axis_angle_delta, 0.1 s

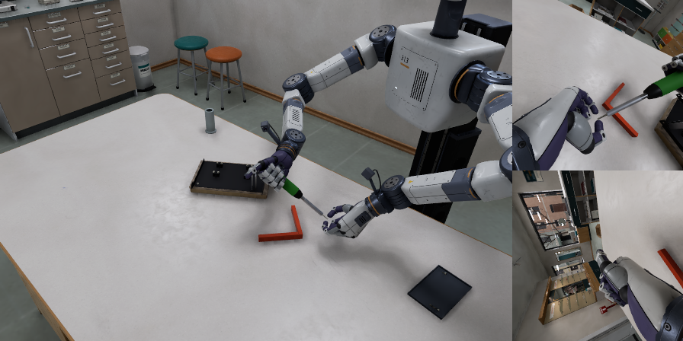R 663 116 238, 28 83 47, 77 9 -63, 0, tips 54 100 78, 22 34 62, 5 29 63, -11 30 68, -28 41 74. L 513 172 63, 31 -77 -55, -77 -54 33, 5, tips 17 -33 106, 18 -62 108, 7 -44 74, -10 -41 66, -22 -39 59. Base. Camera 1034 867 856, -32 -74 -59, -92 39 0

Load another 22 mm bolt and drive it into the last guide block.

right position: 0.4 -0.3 0.4; rotation: -0.27 0.96 0.01 0.3; thumb: 0.0 0.0 0.0; index: 0.0 0.1 -0.1; middle: 0.0 0.3 -0.4; ring: 0.0 0.2 -0.4; little: 0.0 0.0 -0.2
left position: -0.3 0.4 0.3; gripper: 0.5; thumb: 0.0 0.0 0.0; index: 0.0 0.0 0.0; middle: 0.0 0.0 0.0; ring: 0.0 0.0 0.0; little: 0.0 0.0 0.0
